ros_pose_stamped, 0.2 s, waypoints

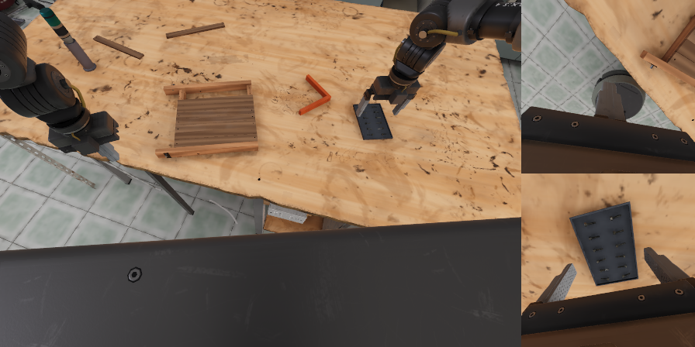R 580 -411 50, 0 1 -100, -2 -100 -1, 110. L 418 345 127, -1 0 -100, 26 -97 0, 0. Base. Camera 112 -4 608, 44 -3 -90, -6 -100 0
right_pose: {position: {x: 0.5804, y: -0.4106, z: 0.0501}, orientation: {x: -1.000, y: 0.008, z: 0.001, w: 0.003}}
right_gripper: {position: 0.1100}
left_pose: {position: {x: 0.4181, y: 0.3450, z: 0.1270}, orientation: {x: -0.991, y: -0.131, z: 0.003, w: 0.000}}
left_gripper: {position: 0.0000}
base: {forward: 0.0000, left: 0.0000, turn_left: 0.000}

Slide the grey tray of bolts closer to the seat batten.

right_pose: {position: {x: 0.5782, y: -0.4125, z: 0.0141}, orientation: {x: -1.000, y: 0.007, z: 0.000, w: 0.003}}
left_pose: {position: {x: 0.4182, y: 0.3449, z: 0.1270}, orientation: {x: -0.991, y: -0.131, z: 0.003, w: 0.000}}
base: {forward: 0.0000, left: 0.0000, turn_left: -0.001}
